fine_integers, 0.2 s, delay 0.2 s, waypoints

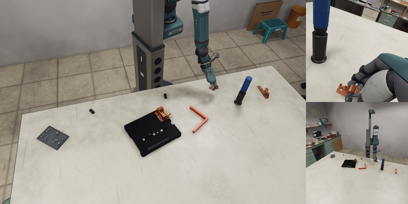R 44 -552 63, 33 -19 -93, -53 -85 -1, 10, tips 15 34 124, 24 58 126, 6 59 126. Base. Camera -805 -1145 1047, 35 54 -76, 84 -55 0
4405,-55172,6331,28768,-8219,5680,989,1540,3356,12444,2420,5804,12582,618,5884,12551,0,0,0

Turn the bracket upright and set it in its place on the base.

5127,-55164,6331,28766,-8223,5674,0,1638,4677,12057,2281,5097,12353,631,5234,12254,6,0,191
